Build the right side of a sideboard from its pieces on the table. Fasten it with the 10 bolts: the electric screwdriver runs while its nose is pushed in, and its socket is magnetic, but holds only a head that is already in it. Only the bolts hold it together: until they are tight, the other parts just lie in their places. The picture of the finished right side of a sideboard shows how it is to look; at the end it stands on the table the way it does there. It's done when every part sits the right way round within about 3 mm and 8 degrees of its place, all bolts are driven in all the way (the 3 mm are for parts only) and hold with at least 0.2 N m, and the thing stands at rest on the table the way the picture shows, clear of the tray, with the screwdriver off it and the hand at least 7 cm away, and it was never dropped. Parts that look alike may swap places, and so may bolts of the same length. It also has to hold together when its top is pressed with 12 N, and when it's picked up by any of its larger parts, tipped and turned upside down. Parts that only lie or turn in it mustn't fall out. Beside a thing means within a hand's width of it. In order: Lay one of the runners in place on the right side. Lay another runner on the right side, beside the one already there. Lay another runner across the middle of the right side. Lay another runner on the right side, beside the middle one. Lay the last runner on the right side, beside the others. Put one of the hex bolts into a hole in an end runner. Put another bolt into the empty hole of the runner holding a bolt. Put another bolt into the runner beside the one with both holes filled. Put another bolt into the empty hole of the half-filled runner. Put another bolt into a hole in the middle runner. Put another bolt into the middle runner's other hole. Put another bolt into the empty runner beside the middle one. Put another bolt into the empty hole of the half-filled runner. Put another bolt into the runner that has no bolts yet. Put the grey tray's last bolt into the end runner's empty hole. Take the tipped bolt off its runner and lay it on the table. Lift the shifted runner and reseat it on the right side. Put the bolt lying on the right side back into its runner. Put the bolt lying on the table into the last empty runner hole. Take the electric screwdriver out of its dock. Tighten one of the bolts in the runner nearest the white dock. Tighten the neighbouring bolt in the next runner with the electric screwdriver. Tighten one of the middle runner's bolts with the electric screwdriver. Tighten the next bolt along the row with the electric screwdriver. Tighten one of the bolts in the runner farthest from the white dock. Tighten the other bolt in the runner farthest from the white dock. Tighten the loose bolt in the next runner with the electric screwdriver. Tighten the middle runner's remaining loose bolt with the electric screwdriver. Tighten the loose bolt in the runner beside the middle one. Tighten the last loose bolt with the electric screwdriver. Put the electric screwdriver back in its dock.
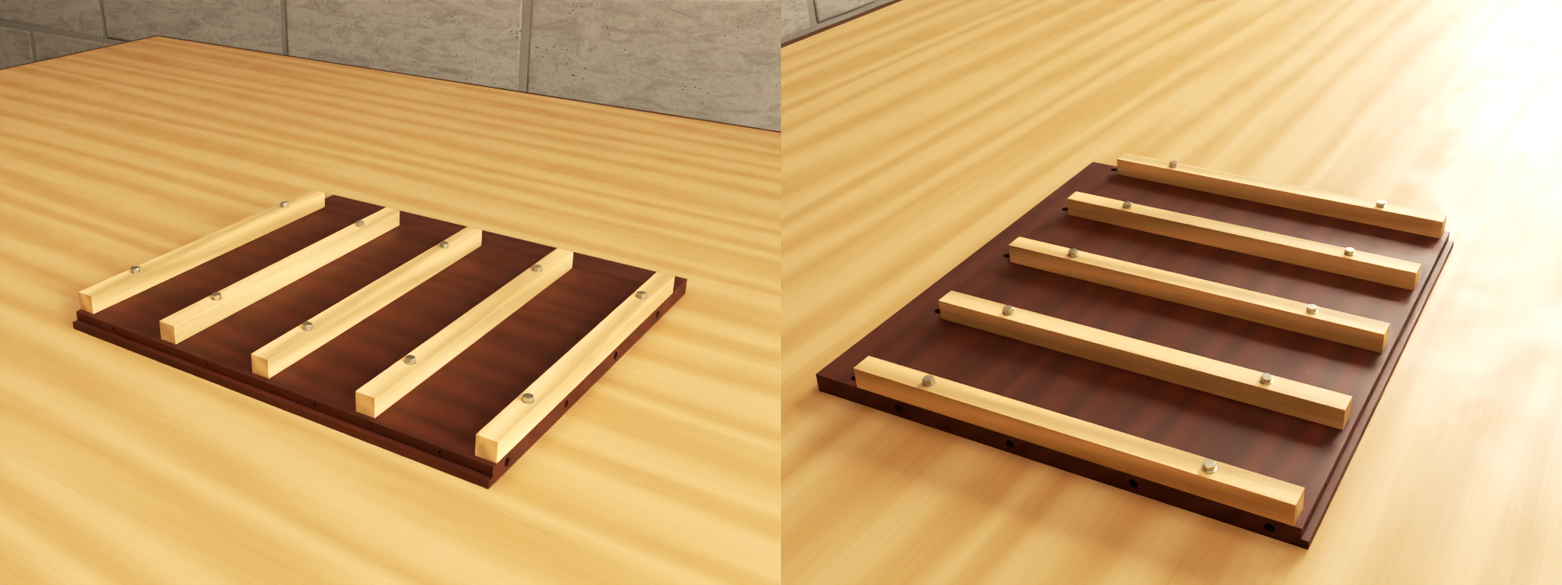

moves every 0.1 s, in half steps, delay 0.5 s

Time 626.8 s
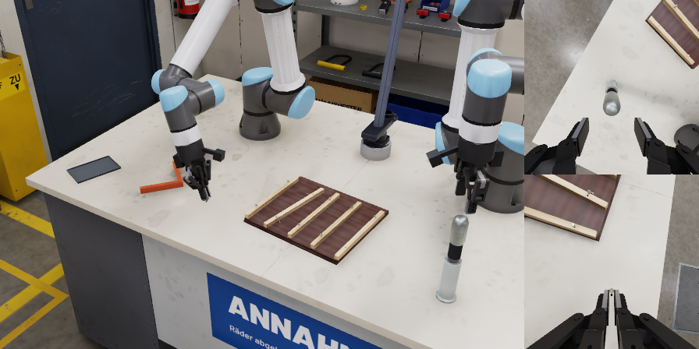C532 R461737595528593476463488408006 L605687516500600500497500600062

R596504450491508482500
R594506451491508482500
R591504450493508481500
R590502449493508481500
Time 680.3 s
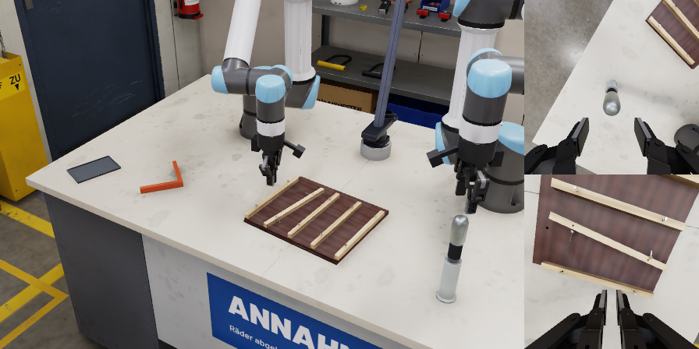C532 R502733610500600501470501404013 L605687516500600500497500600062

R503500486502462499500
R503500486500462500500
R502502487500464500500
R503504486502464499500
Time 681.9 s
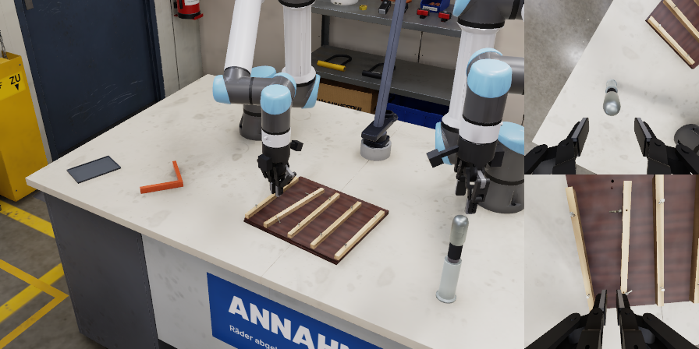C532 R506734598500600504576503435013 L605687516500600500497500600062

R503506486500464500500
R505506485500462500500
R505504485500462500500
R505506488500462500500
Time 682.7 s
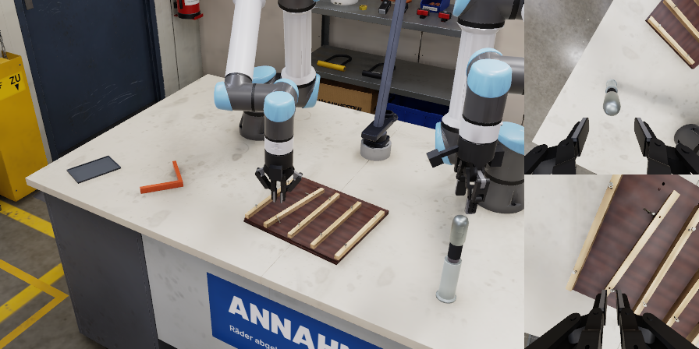C532 R507736592499600505599502486013 L605687516500600500497500600062

R502506487500462500500
R502506485500464500500
R502508485502464499500
R505508488502466499500
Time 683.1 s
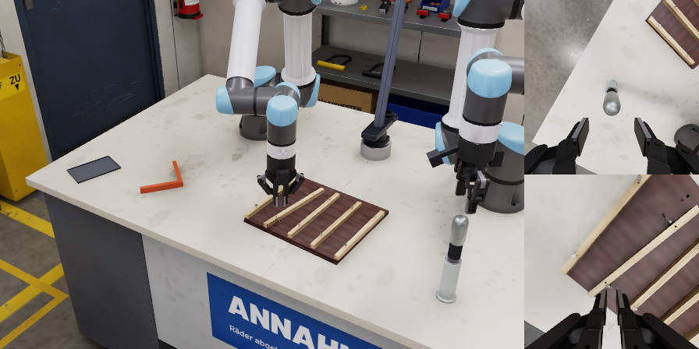C532 R508737589498600505599501515013 L605687516500600500497500600062

R502506492500476500500
R501504495500484500500
R501502497
hold
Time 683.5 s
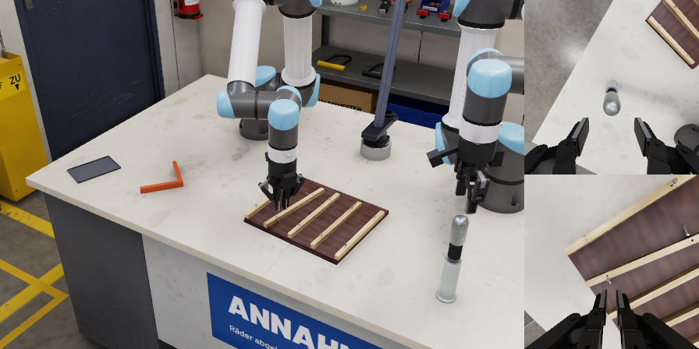C532 R508739586497600504591500542013 L605687516500600500497500600062

hold
hold
hold
hold
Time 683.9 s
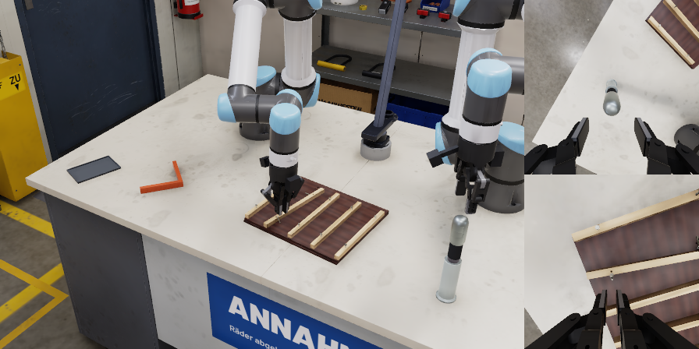C532 R509740585497600505582500557013 L605687516500600500497500600062

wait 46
R498506504
R495514508
R493524511
R492528514
R494524510
R498516504
R498510501
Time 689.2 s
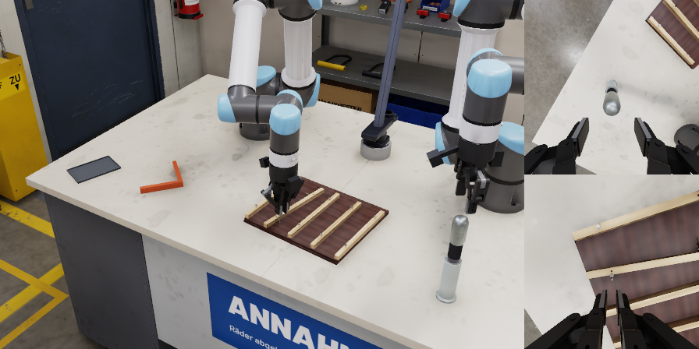C532 R509741585497600505582500557013 L605687516500600500497500600062

hold
R500502500
R500500500500500500487
R500500500
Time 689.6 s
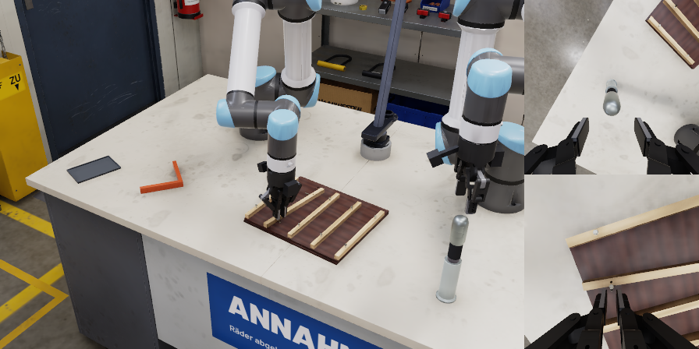C532 R507746587497600505582500557013 L605687516500600500497500600062

hold
hold
hold
hold
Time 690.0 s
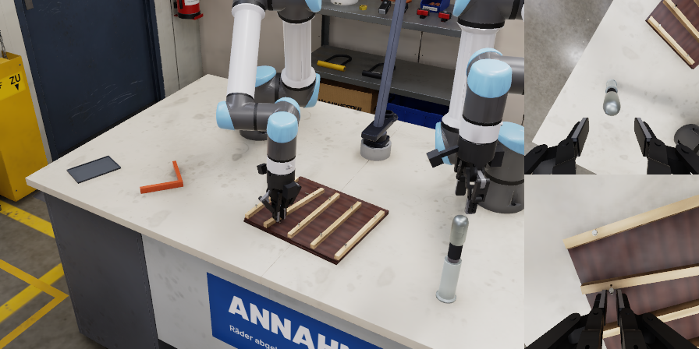C532 R507747587497600505582500557013 L605687516500600500497500600062

hold
hold
hold
hold
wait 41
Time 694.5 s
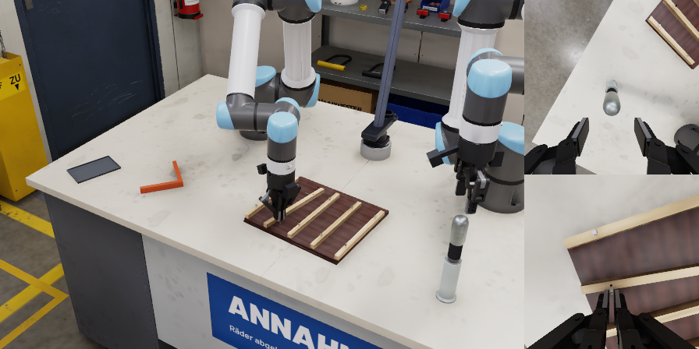C532 R507747587497600505582500557006 L605687516500600500497500600062

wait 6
L498500501
R500492500 L490502511500496500500
R500480500 L476504526500494500480
R498462504497500499500 L457510544500490500500
R492452510496500498500 L438516560500486500500
R474456523490498492500 L430522570500484500500
R454468537482498485500 L426526572500482500500
R441484549474498480500 L429530572501482502500
R433494556471498478500 L432530573499482503500
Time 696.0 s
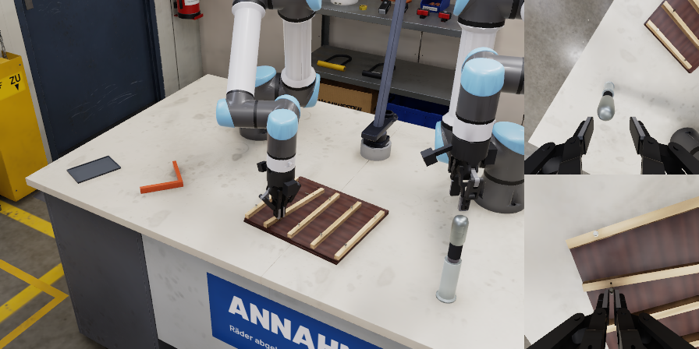C532 R507743588497600504582500557006 L600688521500600500492500600042

R430504558471498478500 L431530569499484503500
R425510558471498478500 L430532567501484502500
R426518560471496478500 L430538567501482502500
R428522559471496478500 L431538569500482500500
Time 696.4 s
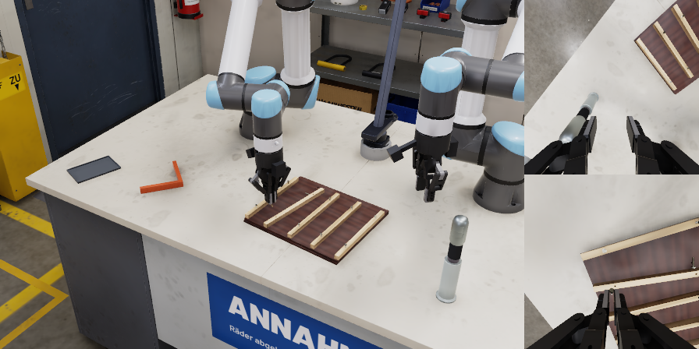C532 R498736595507599491582500558006 L584694537501600501479500598042

R434530553472498480500 L434540569500484500500
R439536546475498482500 L436538573501484502500
R457536530483498487500 L437540570501484502500
R478532518 L431542569501484502500
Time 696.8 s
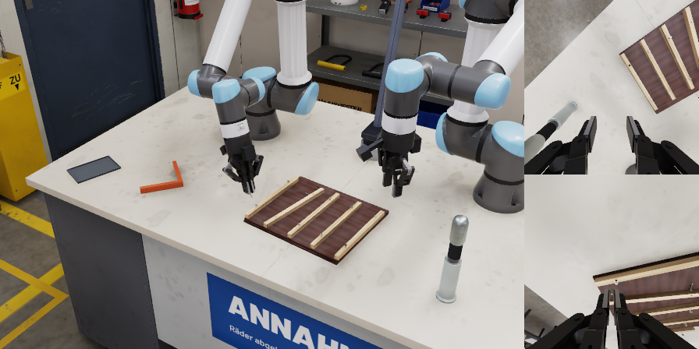C532 R482737608524592469580500560006 L569701552500600500466500594042

R492526507499500498500 L430542567501484502500
R498524501 L432540566499484503500
R499524498 L434544565499484503500
R499522498 L432550566501484502500
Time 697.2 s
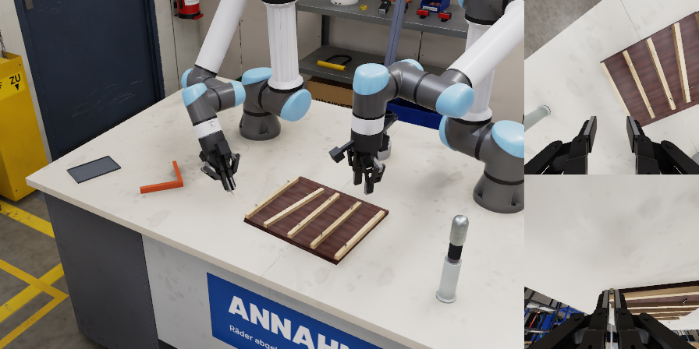C532 R470744618536581453579500561006 L555709567501600500454500589042

R500516500 L433550563501484502500
R500510500 L431548564501484502500
R500506500 L435548562502486503500
R500502500499500498500 L438550560502486503500
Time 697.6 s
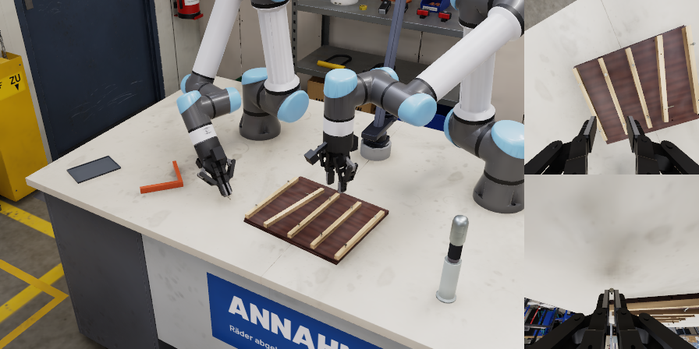C532 R468749619537580453579500561006 L540719582501600500444501583042

L455540545499488503500
L469528530499492503500
L485514514
hold
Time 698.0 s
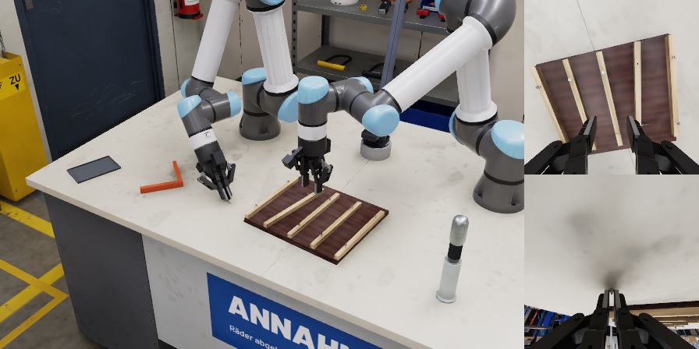C532 R468752618537580453579500561006 L526730596501600500434501575042

L499498498
hold
L500500500
L500500500
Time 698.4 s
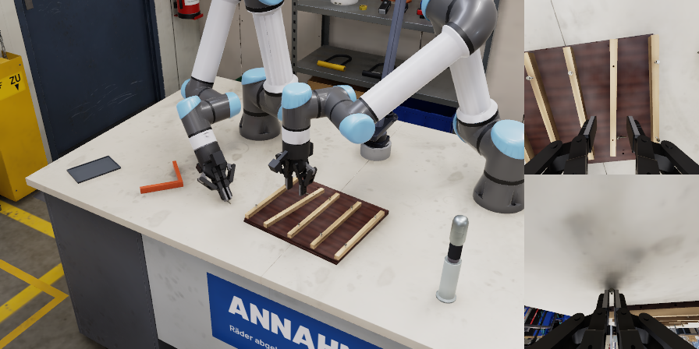C532 R468752619537580452579500561006 L518737604500600500429500571042

hold
hold
hold
hold
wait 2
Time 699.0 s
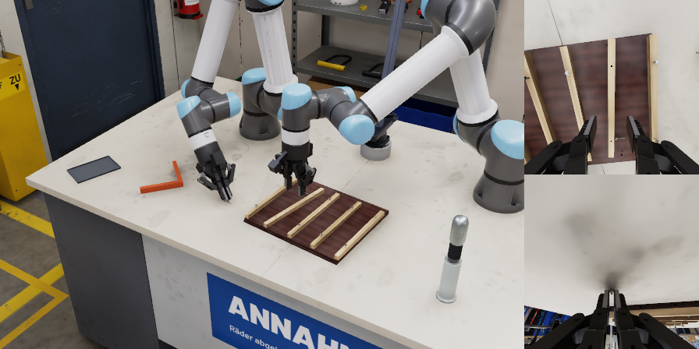C532 R468752619537580452579500561006 L518736604500600500430500571042

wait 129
R500500500500500500514
R500500500500500500507
hold
hold
hold
L500510500
L500524500
R500494500 L500538500
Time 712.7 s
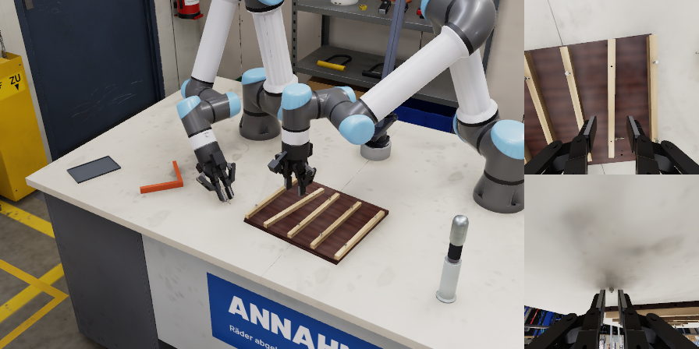C532 R468752619537580452579500561013 L518736604500600500430500571042

R498488501 L500544500
R498478501 L498542501
R500470500 L499534503500500500500
R501470497 L501526502
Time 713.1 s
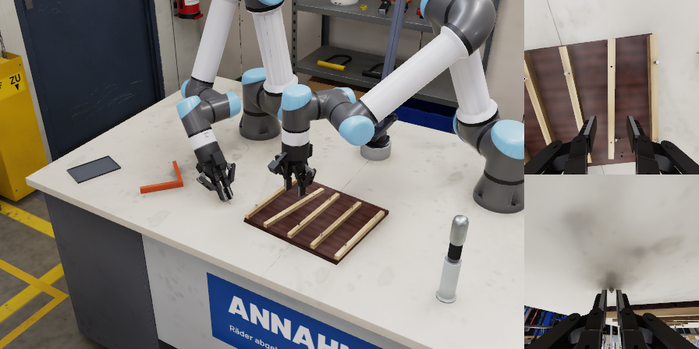C532 R468752619537580452579500561013 L518739604500600500430500571042

R502478499 L503516501
R500488500 L503508501
hold
hold
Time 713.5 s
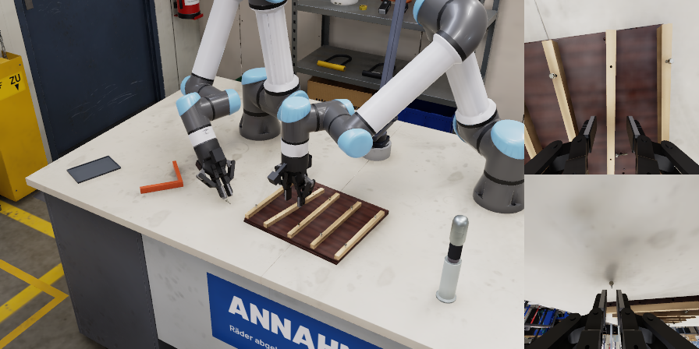C532 R468747619537580452579500561013 L518748604500600500429500571042

L500500500500500500460
L500500500500500500460
L500500500500500500471
hold
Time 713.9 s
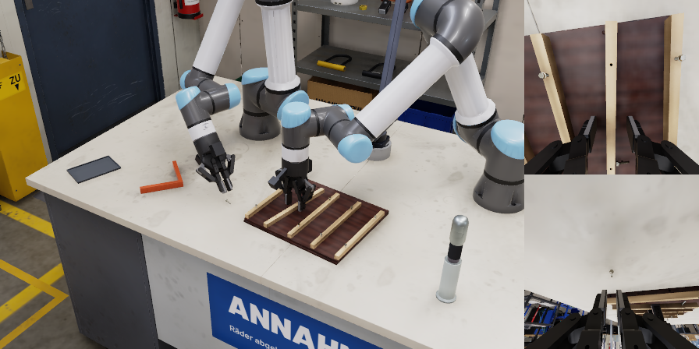C532 R468744618537580452579500561013 L518750604500600500430500571042

hold
hold
hold
hold
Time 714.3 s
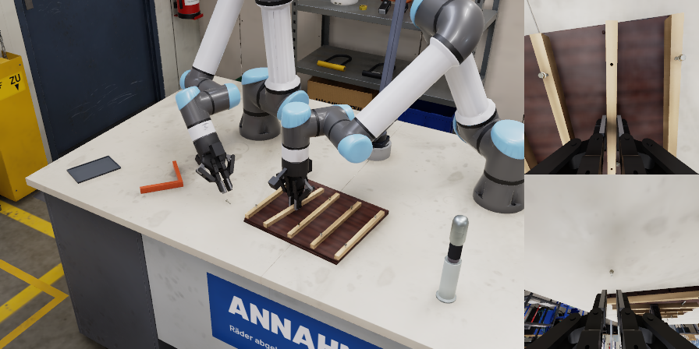C532 R468744618537580452579500561013 L518750604500600500430500571011

hold
hold
hold
hold
hold
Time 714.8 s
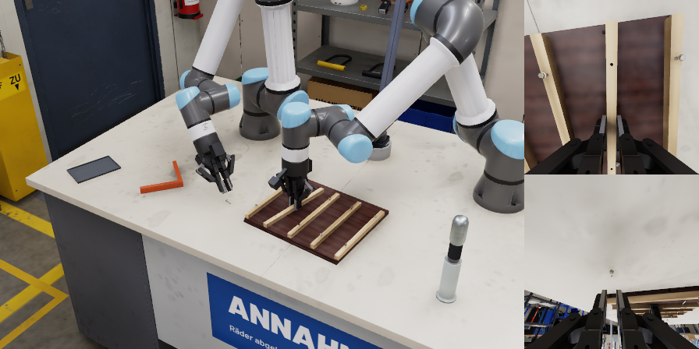C532 R468744618537580452579500561013 L518750604500600500430500571011

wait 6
L500498500
R502498499502500496500 L500484500
R501494497507502491529 L500466500
R502486496510502482500 L498446501505500504500
R503482493515504475500 L492434502508498509500
R505480492518504471500 L485438506515494517500
R507480491519502470500 L479454508520490523500
R506478490519504470500 L476464510523490526500
R506478490518504468500 L474470511524490528500
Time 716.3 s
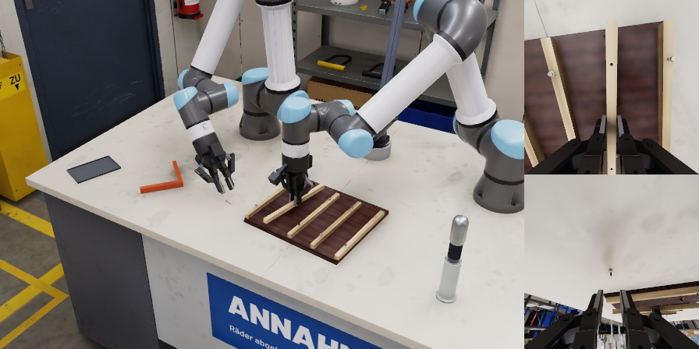C532 R469743618542579455579492560043 L518743604499600501430498571011

R506480490518502468500 L472474512525490530500
R506482490518502468500 L473476509523490531500
R506484490518504468500 L474476511523490531500
R504484491518504468500 L474478511525490530500
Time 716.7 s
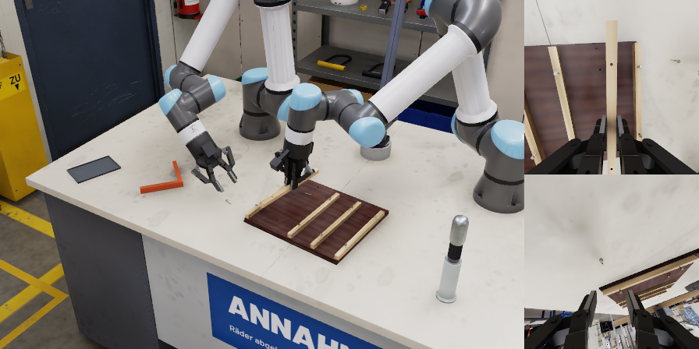C532 R470739616558573464577466555042 L514732606483598513427479565011

R504484491519504470500 L471482510525492530500
R504484491518502468500 L472486507524492528500
R504484491518502468500 L481492507518492522500
R504484491518504468500 L488496503512494516500
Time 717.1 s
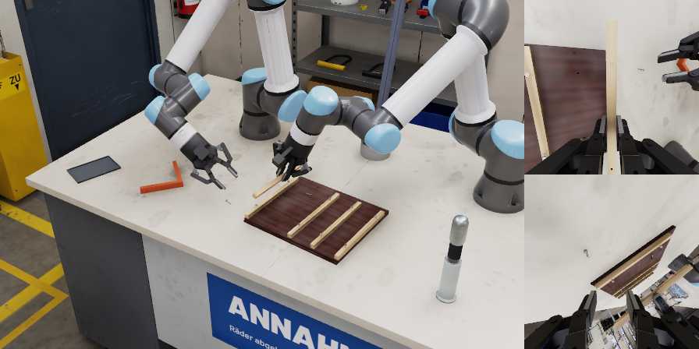C532 R471734614573562471568442546042 L508726608461588527430453554011

R504486491518504468500 L494500501508498509500
R504488491518504468500
R504488491518502468500
R504488491518502468500
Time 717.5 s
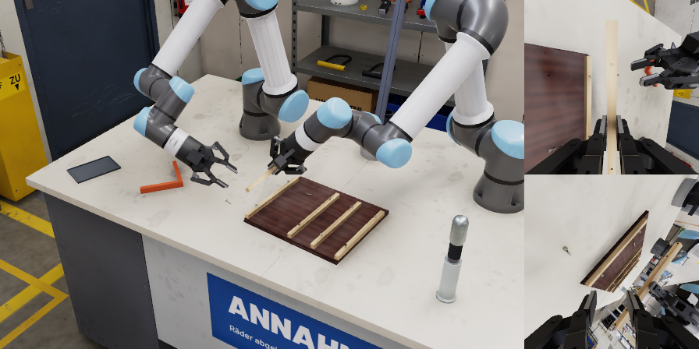C532 R472731612585548477553423534042 L503722610444574536438433540011

R503488489517504466500
R503490489516504467500
R504492491517504469500
R504492491518504471500
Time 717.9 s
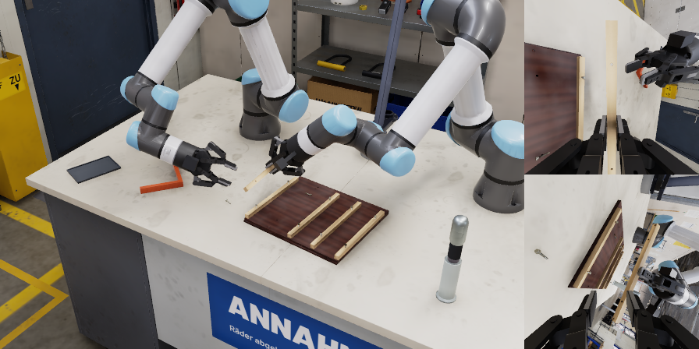C532 R473728610593531480535409521042 L502722610440570538440429538011

R502494492513502476500
R501498495507502484500
R501500497504500491500
hold
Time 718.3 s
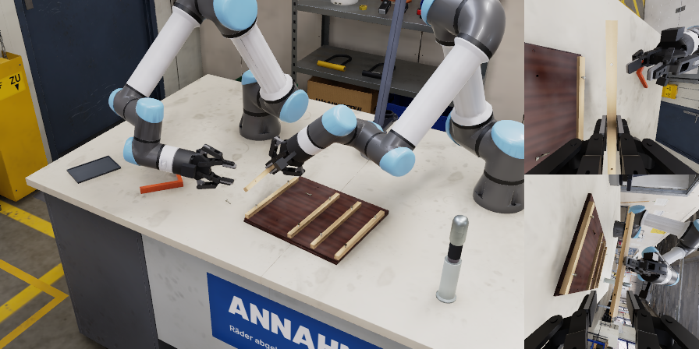C532 R474725608597512480513401507042 L502722610440571538440429538011

hold
hold
hold
hold
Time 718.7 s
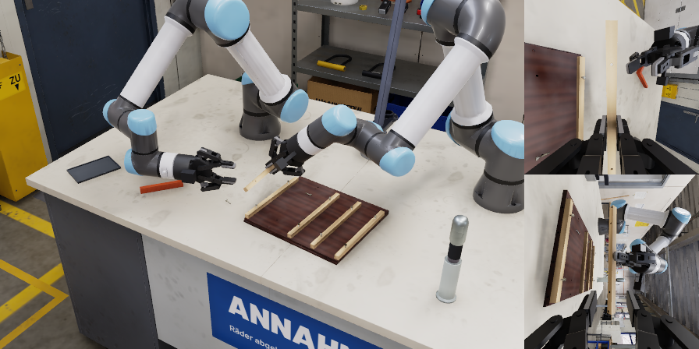C532 R474724606598501479501400500042 L502722610440571538440429538011

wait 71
R503500501501502502500 L501498495
R508498502505506501500 L507498480498500497500
R514498503512512505471 L512498458496502493500
R519498505517518509500 L517498431493504492500
R524496505521524511500 L522500412491506489500
R526498505523526512500 L528504402492506486500
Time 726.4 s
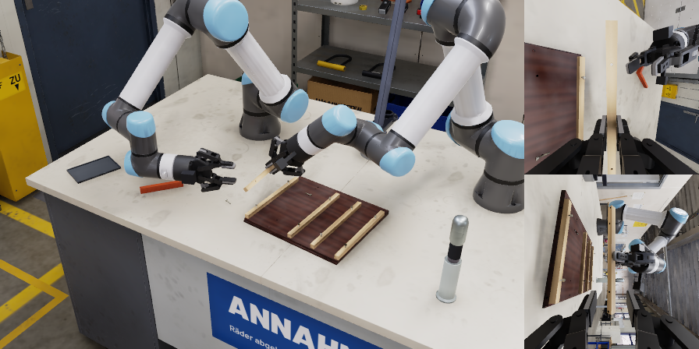C532 R474724606598500479500400500042 L502722610440571538440429538011

R526498508526526512500 L531504400492506486500
R526498508526526512500 L532508402490506487500
R525498506527526514500 L530512405489504486500
R527500507527526514500 L527516409490504487500
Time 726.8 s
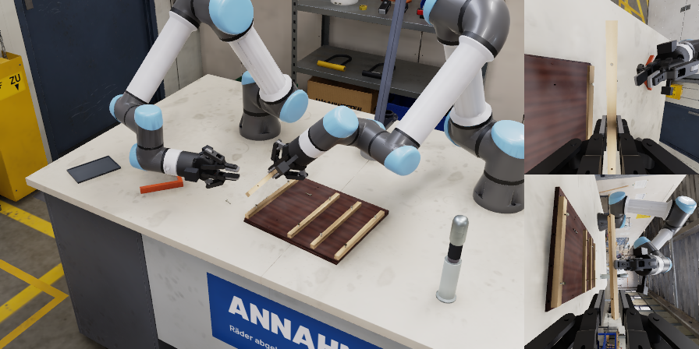C532 R478724607595507469504401490013 L505722599444574537438433541011

R526500508524526513500 L523516421491504489500
R526502508524526513500 L517516446495504491500
R525502506524526513500 L509510469497502495500
R525502506524528513500 L503504486496500498500
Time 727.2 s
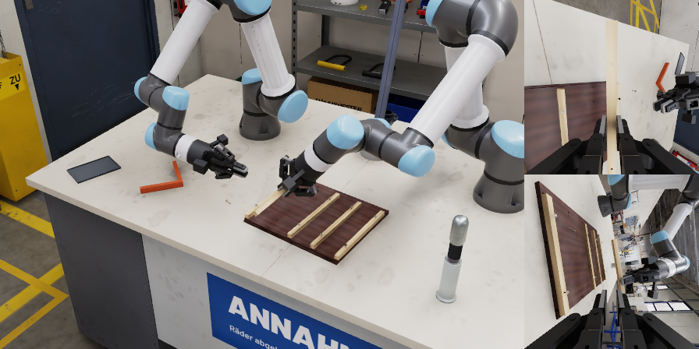C532 R483724608587521455508405470013 L512724577453581534434442548011

R526504508524528513500
R526506508523526512500
R526506505525526511500
R525508506525526511500
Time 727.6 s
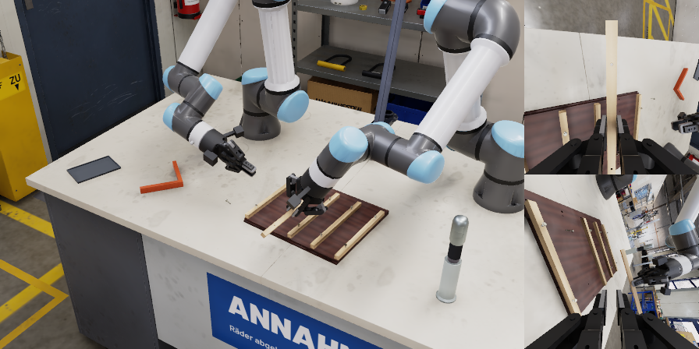C532 R489724610575538445509413451013 L516727563460586532432449553011

R523508507523526512500 L500500500
R523510507523526512500
R523508507523526512500
R525510511525526511500
